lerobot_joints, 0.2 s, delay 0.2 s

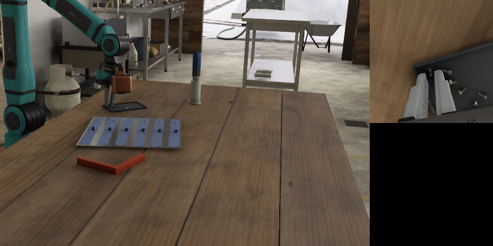R joints 29 -7 127 -5 64 42, 454 -238 18, -10 -4 -99, 92 37 -11, 11. Base. Camera 667 -2103 502, 4 96 -29, 100 -3 3
{"j1.pos": 28.9, "j2.pos": -6.8, "j3.pos": 126.6, "j4.pos": -5.3, "j5.pos": 64.0, "j6.pos": 41.8, "grip.pos": 10, "forward.pos": 0.0, "left.pos": 0.0, "turn_left.pos": 0.0}

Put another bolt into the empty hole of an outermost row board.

{"j1.pos": 28.9, "j2.pos": -6.5, "j3.pos": 126.8, "j4.pos": -5.2, "j5.pos": 63.7, "j6.pos": 41.8, "grip.pos": 0, "forward.pos": 0.0, "left.pos": 0.2, "turn_left.pos": 0.0}
